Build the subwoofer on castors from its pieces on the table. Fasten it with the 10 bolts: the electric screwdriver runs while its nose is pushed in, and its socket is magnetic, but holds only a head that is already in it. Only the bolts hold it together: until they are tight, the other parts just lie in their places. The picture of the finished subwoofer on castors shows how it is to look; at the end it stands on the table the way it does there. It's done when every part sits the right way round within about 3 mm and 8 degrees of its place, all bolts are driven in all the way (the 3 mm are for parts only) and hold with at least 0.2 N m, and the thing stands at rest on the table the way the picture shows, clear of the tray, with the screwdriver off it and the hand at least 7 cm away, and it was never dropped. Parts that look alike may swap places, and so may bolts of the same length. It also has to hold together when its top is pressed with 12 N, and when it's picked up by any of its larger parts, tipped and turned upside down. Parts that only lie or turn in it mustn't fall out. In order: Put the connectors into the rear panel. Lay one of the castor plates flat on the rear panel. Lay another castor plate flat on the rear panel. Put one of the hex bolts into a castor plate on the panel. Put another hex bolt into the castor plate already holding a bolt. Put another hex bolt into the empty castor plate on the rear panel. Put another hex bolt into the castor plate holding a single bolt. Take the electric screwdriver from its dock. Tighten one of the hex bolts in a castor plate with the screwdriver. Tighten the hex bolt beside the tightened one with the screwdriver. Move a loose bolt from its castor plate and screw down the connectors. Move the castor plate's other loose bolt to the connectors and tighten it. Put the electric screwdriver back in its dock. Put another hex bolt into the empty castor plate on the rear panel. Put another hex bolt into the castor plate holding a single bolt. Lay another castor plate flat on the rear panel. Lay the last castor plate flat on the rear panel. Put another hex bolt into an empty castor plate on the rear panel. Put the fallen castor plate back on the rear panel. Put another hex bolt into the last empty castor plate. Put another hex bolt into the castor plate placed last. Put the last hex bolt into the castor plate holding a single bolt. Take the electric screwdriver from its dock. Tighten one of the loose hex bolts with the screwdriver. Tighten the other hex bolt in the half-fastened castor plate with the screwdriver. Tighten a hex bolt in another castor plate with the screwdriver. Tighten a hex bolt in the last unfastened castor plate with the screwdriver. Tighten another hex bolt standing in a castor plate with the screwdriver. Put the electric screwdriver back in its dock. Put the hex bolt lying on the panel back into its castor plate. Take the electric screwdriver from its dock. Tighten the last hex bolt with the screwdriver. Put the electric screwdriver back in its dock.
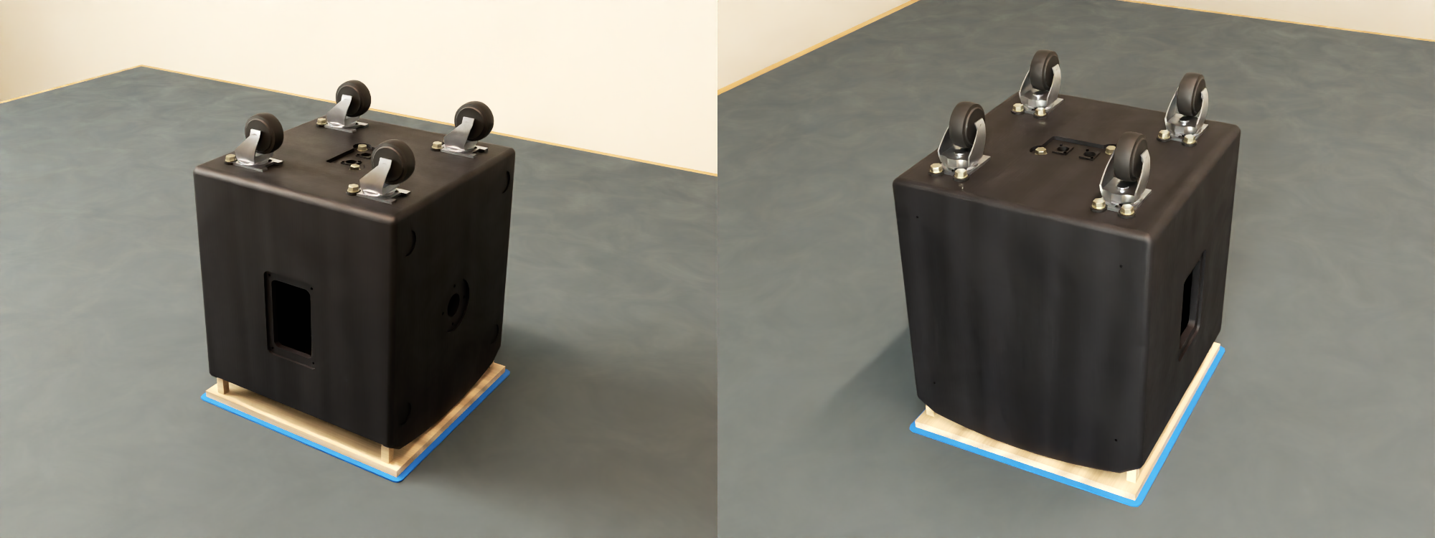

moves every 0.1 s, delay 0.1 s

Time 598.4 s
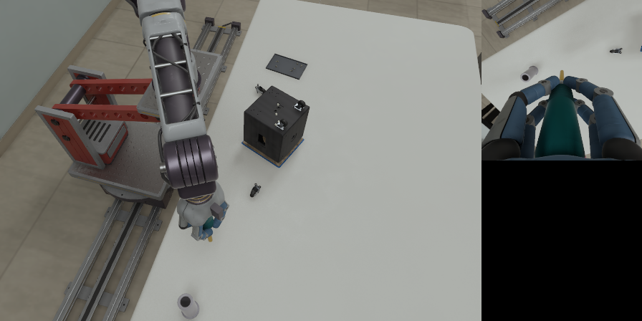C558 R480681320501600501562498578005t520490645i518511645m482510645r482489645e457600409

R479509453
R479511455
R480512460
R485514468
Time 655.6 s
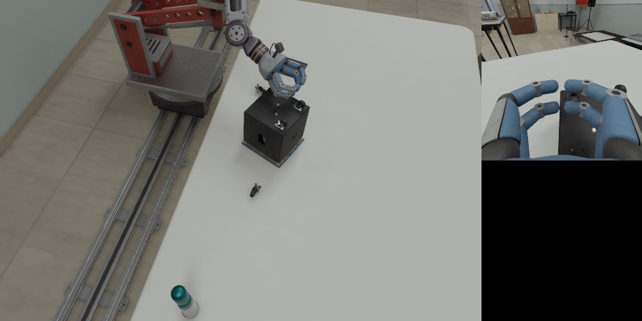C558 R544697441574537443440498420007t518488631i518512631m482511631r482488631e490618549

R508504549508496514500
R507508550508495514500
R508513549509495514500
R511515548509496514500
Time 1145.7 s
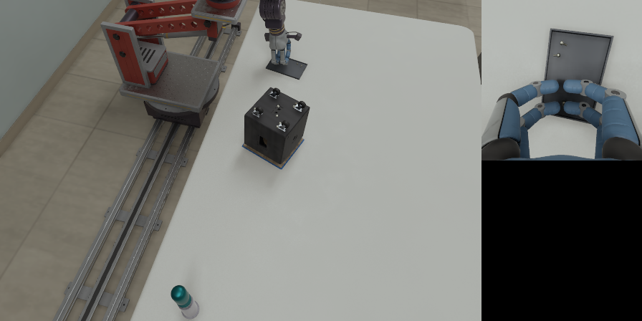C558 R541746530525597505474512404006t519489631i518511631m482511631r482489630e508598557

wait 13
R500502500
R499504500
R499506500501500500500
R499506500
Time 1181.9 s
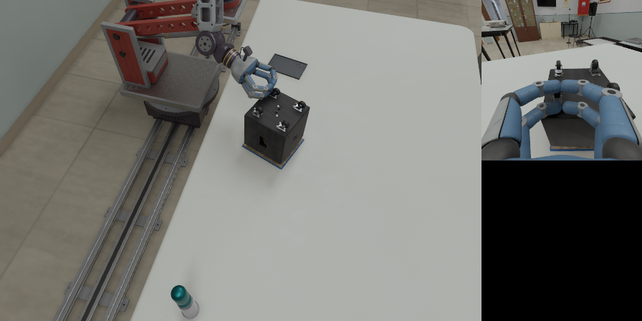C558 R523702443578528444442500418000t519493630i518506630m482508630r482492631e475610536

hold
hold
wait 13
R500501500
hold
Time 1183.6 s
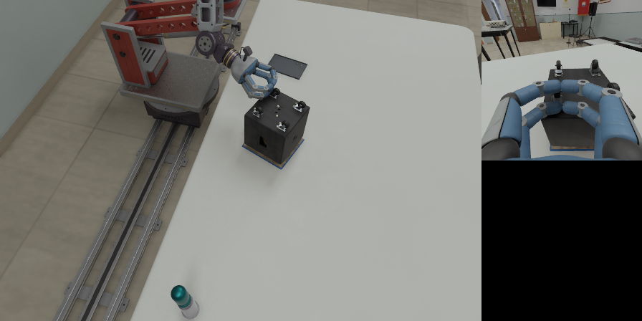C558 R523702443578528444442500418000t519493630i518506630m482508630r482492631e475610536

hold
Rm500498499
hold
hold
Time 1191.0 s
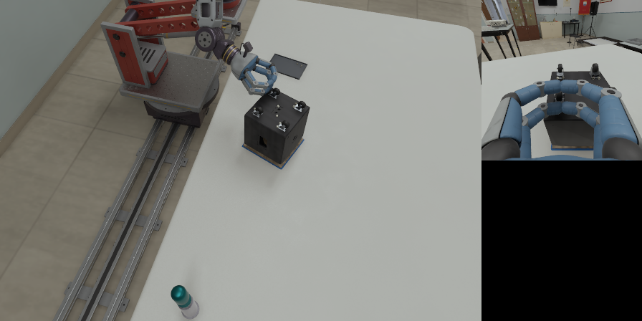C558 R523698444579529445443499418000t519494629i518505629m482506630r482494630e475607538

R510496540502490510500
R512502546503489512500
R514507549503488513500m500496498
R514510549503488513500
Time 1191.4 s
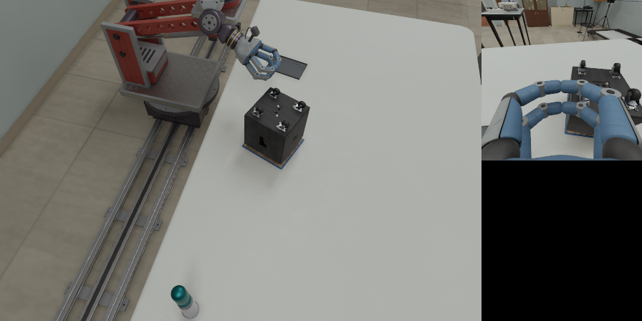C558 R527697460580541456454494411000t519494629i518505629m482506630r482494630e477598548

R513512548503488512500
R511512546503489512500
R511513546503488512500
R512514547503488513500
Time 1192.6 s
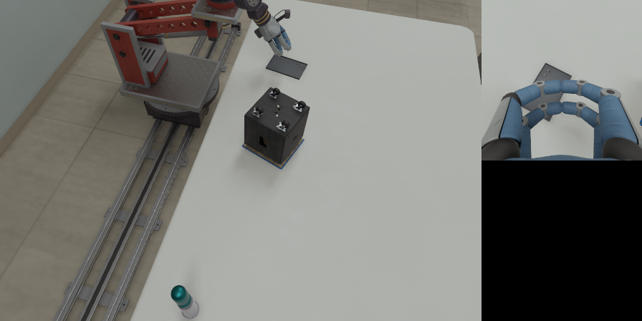C558 R540724517558582498506493400000t519494629i518505629m482506630r482494630e491590563

R507540526502490511500
R506537522502491510500
R504531516502493508500
R502524511501496505500
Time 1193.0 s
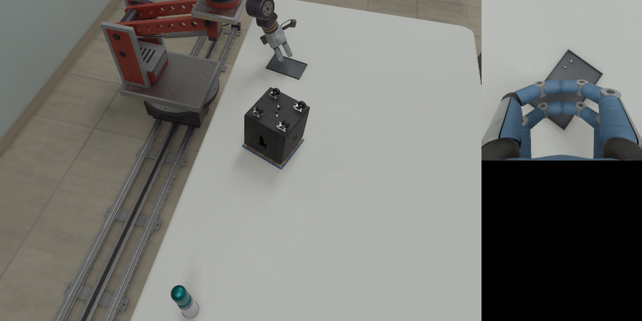C558 R543740528543590508522498402000t519494629i518505629m482506630r482494630e501596556

R500516506
R500510503
R500506501
R500504500
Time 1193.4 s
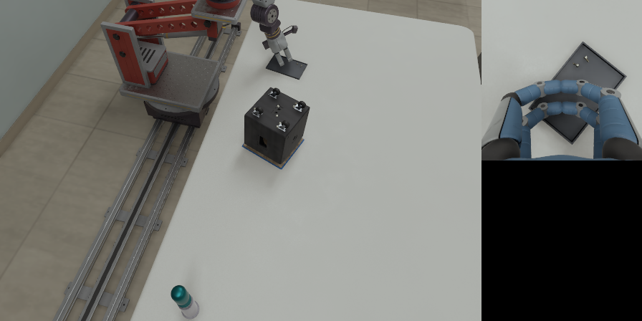C558 R543748531539592510525500403000t519494629i518505629m482506630r482494630e505601552

hold
hold
hold
hold
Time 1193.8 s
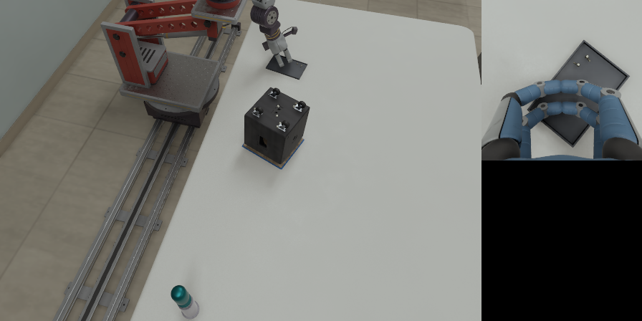C558 R543749531539592510525499403000t519494629i518505629m482506630r482494630e506601551

hold
hold
hold
hold
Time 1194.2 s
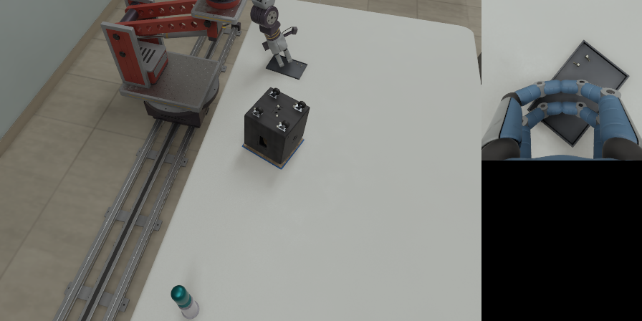C558 R543749531539592510525499403000t519494629i518505629m482506630r482494630e506601551

Rt500499500i500501500m500499499r500501499
Rt500495501i500505501m500504501r500496501
Rt500493501i500508501m500507501r500493501
Ri500507501m500507501r500493501
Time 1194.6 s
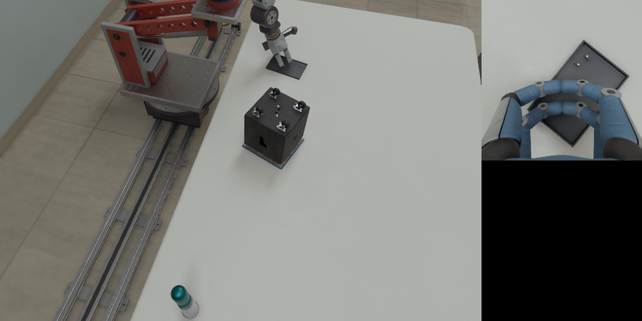C558 R543749531539592510525499403000t519492630i518506629m482506630r482494630e506601551

hold
hold
hold
hold
hold
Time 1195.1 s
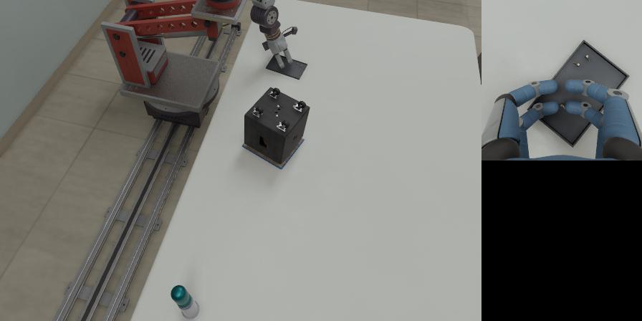C558 R543749531539592510525499403010t519487630i518513630m482513631r482487631e506601551

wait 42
R500499500
R500496500
R500491500
R500486500
R500485500
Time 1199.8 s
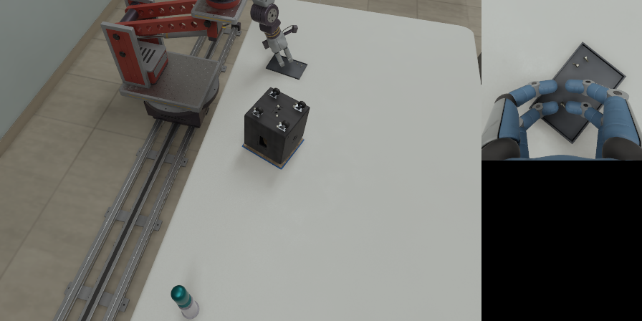C558 R543746531539592510525499403010t519487630i518513630m482513631r482487631e505600552

R500487501
R500491501
hold
R500499500
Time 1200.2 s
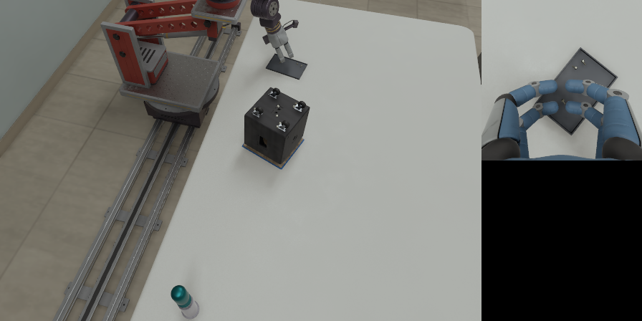C558 R543741531539592510525499403010t519487630i518513630m482513631r482487631e503596557

hold
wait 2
B500504500
B500514500
B499528500
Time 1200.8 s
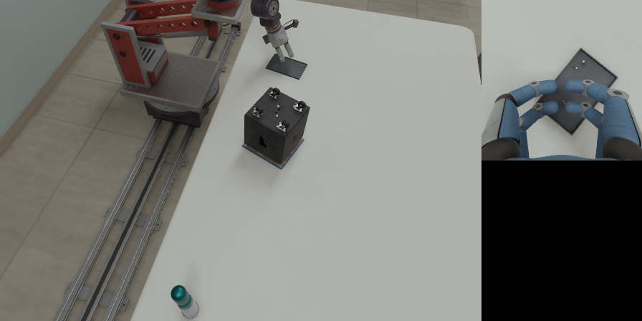C558 R543741532539592510525500403010t519487630i518513630m482513631r482487631e503596557

B499541500
B500552500
B499559500
B498563500
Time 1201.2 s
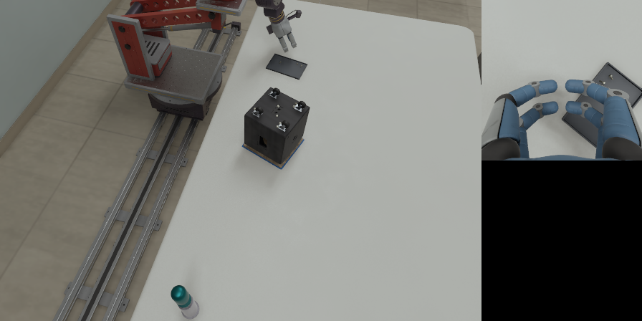C558 R548741549539592510525500403010t519487630i518513630m482513631r482487631e507596572

B499564500
B500562500
B499556500
B499547500
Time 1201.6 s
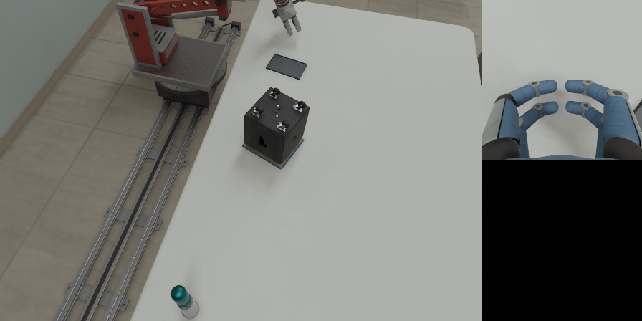C558 R554741575539592510525499403010t519487630i518513630m482513631r482487631e514596598

B499535500
B500522500
hold
hold
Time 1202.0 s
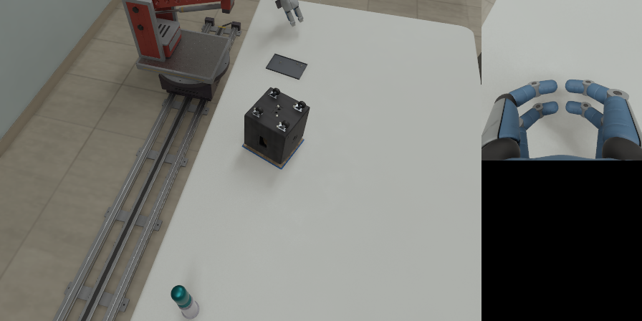C558 R558741588539592510525499403010t519487630i518513630m482513631r482487631e518596613

hold
hold
hold
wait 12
R500500498500498500500t500497500i500504500m500503500r500497500
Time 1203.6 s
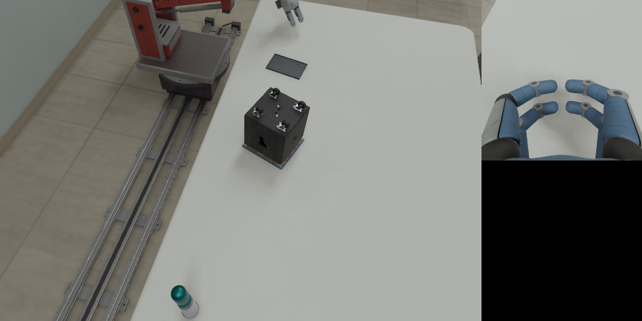C558 R557741587539592510525499403010t519487630i518513630m482513631r482487631e518596613

R499499494499496500500t500493500i500507500m500507500r500493500
R498498489498492501500t500490500i500510500m500510500r500490500
R498496484497488501500t500489500i500511500m500511500r500489500
R497495478496483501500t500489500i500512500m500512500r500488500
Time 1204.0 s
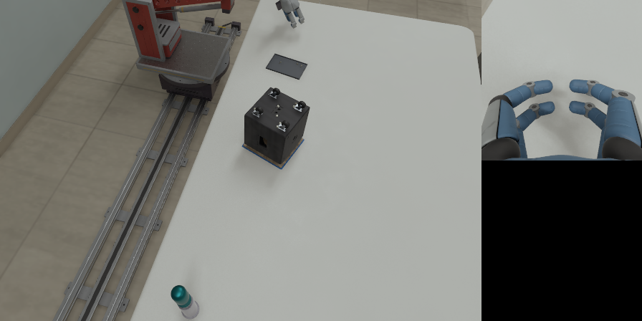C558 R557741584538592511533498406026t519479630i518520630m482520631r482479631e517597613

R495494471495478501500t500489503i500512503m500512503r500488503
R494495468494475502500t500489507i500512507m500512507r500488507
R495496468494475502500t500490511i500510511m500511511r500489511
R496496469494474502500t500490513i500512513m500512513r500489513
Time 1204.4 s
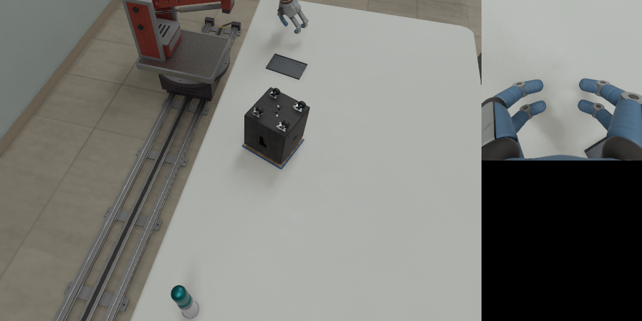C558 R555739573531594515561492422054t519465635i518535635m482535636r482465635e516599609

R496497469494473502500t500490509i500510509m500511509r500490509
R496497469493473502500t500490505i500511505m500511505r500489505
R496498470494475502500t500490501i500511501m500510501r500489501
R497498470494475502500t500489500i500512500m500511500r500489500
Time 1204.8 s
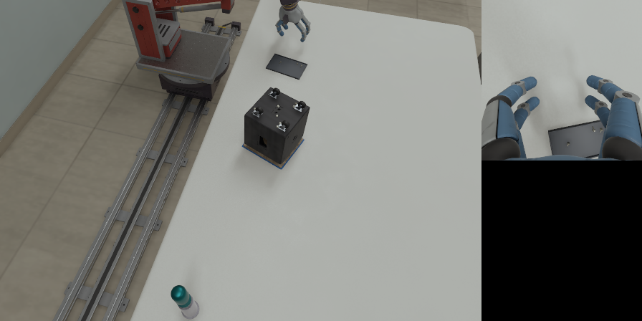C558 R553737560523596517587488451080t519452647i518548646m482549647r482451647e517603604

R498498468494474502500t500488500i500512500m500511500r500488500
R498498468493474502500t500487500i500512500m500512500r500488500
R498499470493475502500t500488500i500511500m500512500r500488500
R498498472494474502500t500491500i500511500m500512500r500489500
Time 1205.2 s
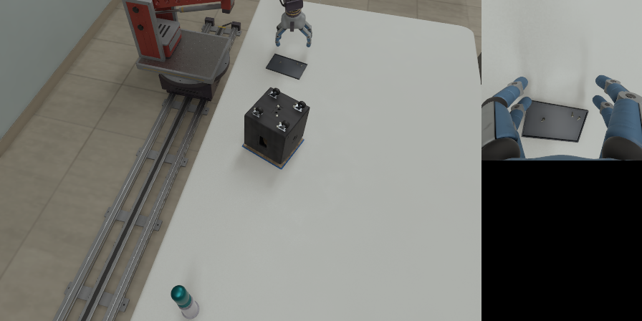C558 R552736546514598515599488487110t519437647i518563647m482563647r482437647e518608599

R497498473494473502500t500492500i500509500m500509500r500491500
R496497473493473502500m500505500
R496498475493475502500t500496500
R496499475494475502500
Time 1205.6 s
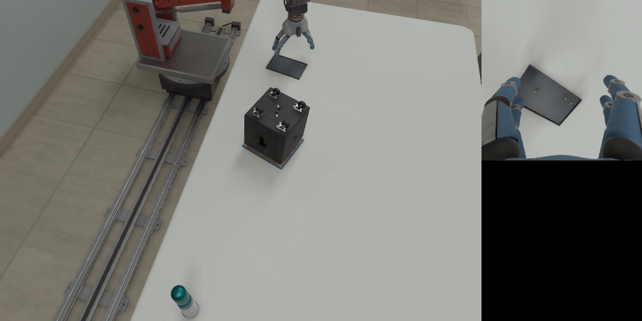C558 R550735535506599510596491527126t519427647i518574646m482574647r482426647e520612596

R497499474494473502500
R497499476494475502500
R498499481494479501500
R499499486495485501500
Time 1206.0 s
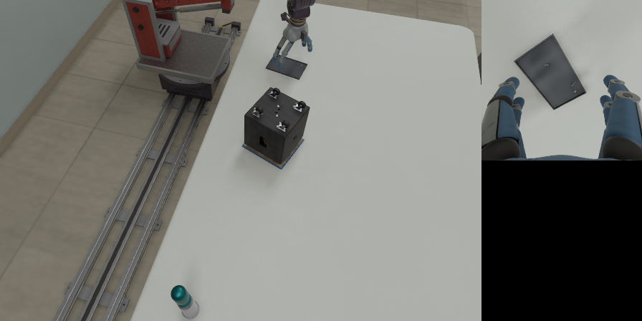C558 R549735525501600504580497560126t519426647i518574646m482574647r482426647e521615593

R500499490497490501500
R500500494498494501500
R500500498499497500500
R500500500
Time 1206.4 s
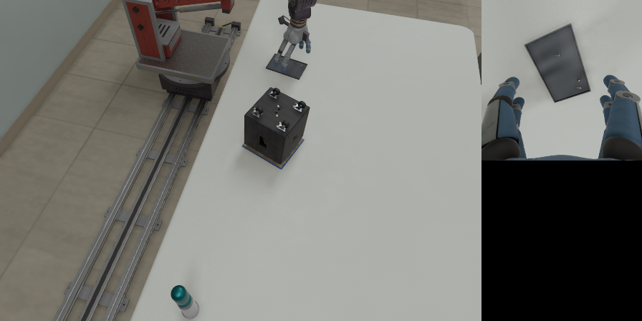C558 R549735521499600499571501570126t519426647i518574646m482574647r482426647e521616592

hold
hold
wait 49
R500496500
R499490500
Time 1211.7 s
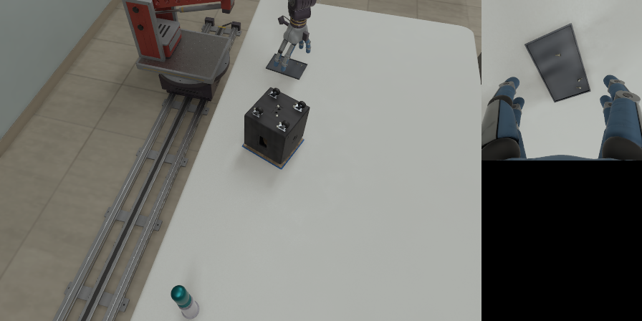C558 R549735521500600499571501570126t519426647i518574646m482574647r482426647e521616592

R498478499
R498467498
R498456498
R499451498
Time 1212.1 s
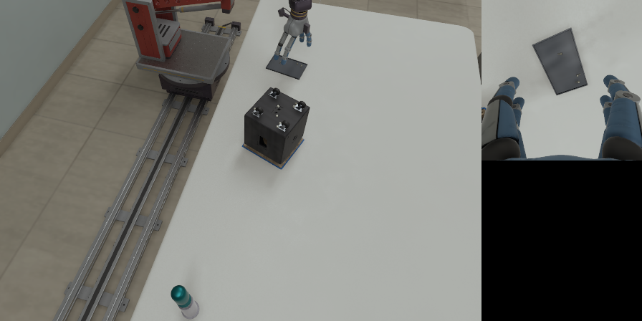C558 R548724520500600499571501570126t519426647i518574646m482574647r482426647e520612595

R500448499
R501449500
R501452502
R501457503
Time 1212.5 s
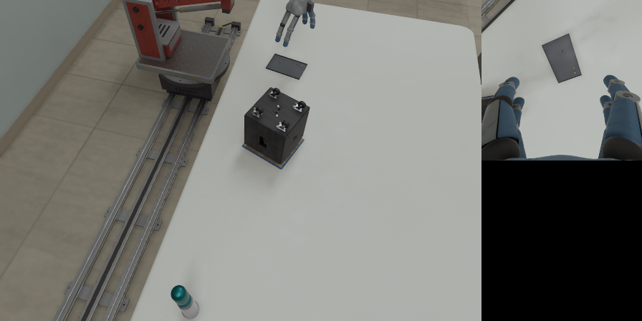C558 R548703520500600499571501570126t519426647i518574646m482574647r482426647e517605601

R501467502
R501478500
R501489499
hold
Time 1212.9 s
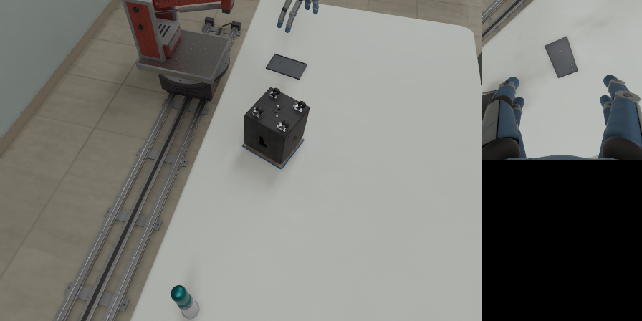C558 R548690521500600499571501570126t519426647i518574646m482574647r482426647e516601606

hold
hold
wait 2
B500495500
B500485500
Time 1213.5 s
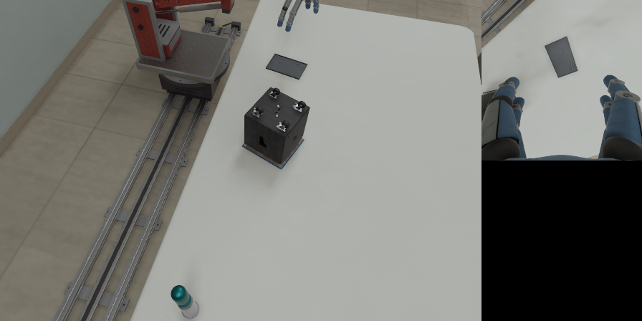C558 R548690521500600499571501570126t519426647i518574646m482574647r482426647e516601606

B500472500
B500460500
B501450500
B501442500
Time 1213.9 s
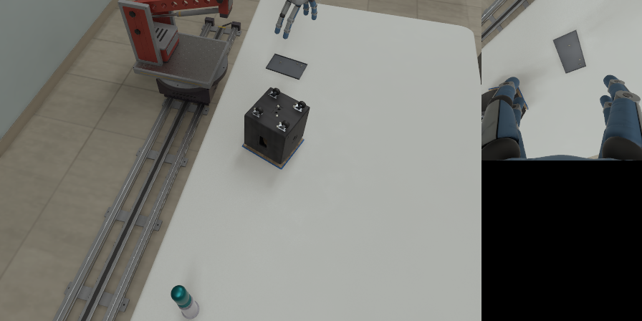C558 R545690509500600499571501570126t519426647i518574646m482574647r482426647e513601596

B501437500
B501433499
B501432499
B501433500
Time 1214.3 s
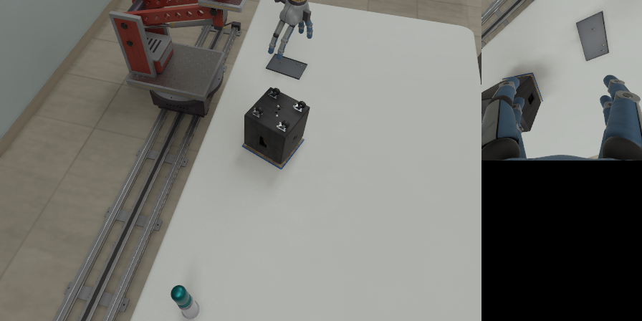C558 R538690482500600499571501570126t519426647i518574646m482574647r482426647e507601571

B501437500
B501443500
B501451500
B501461500
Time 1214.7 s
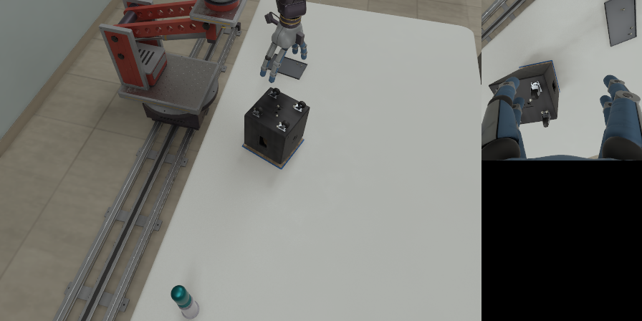C558 R532690457500600499571501570126t519426647i518574646m482574647r482426647e500601545

B501471500
B500483500
hold
hold
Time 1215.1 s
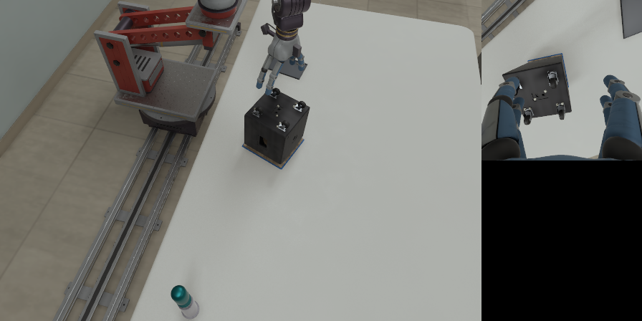C558 R529690447500600499571501570126t519426647i518574646m482574647r482426647e497601532

hold
hold
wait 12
Rt500501500i500499500m500499500r500501500
R501500504500502500500t500505500i500495500m500496500r500504500
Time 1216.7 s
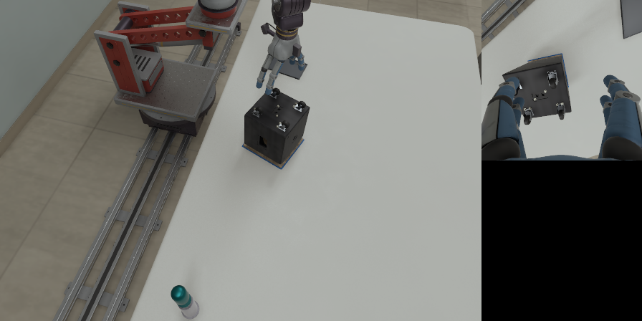C558 R529690447500600499571501570126t519426647i518574646m482574647r482426647e497601532

R502500510501504500500t500508500i500492500m500492500r500507500
R504500522501508500500t500510500i500490500m500490500r500510500
R505501533502513500500t500510500i500490500m500490500r500510500
R507502543503517500500t500508500i500490500m500490500r500511500
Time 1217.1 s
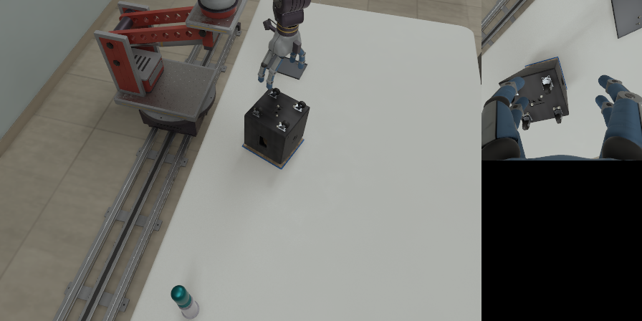C558 R530690454500600500577500564113t519435647i518564647m482564647r482435647e496599535

R508504548504520500500t500506500i500489500m500489500r500511500
R507506550504521500500t500505500i500489500m500489500r500511500
R506509551504521500500t500506500i500488500m500489500r500511500
R506513551504521500500t500507499i500488496m500489497r500511497
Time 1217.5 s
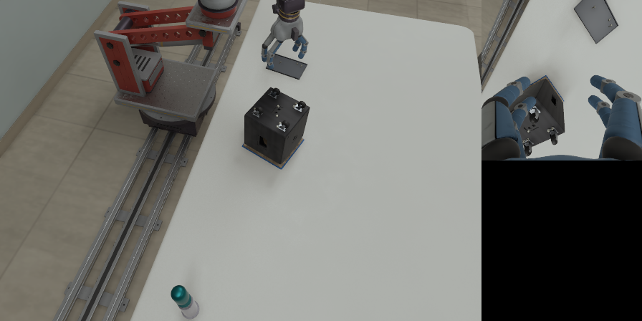C558 R533692474501600505592497539091t519444647i518551647m482552647r482448647e495591547

R507515551504521500500t500508500i500488492m500489493r500511493
R506516549504521500500t500508500i500489488m500489489r500511489
R507516549504521499500t500508497i500490487m500490486r500510486
R507519549504522499500t500509493i500490491m500490490r500510490
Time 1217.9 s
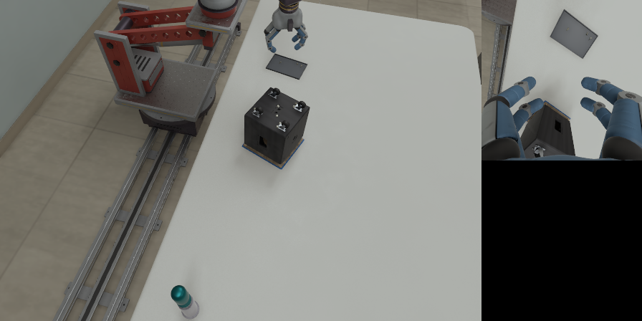C558 R535699495503600509599496509066t519453647i518535637m482537638r482463639e494586557

R508523549504523500500t500509490i500490495m500490494r500510494
R508529544505523500500t500509488i500490499m500489499r500510499
R506535538505523500500t500509490i500489500m500489500r500511500
R504540531504522500500t500509494i500489500m500489500r500511500
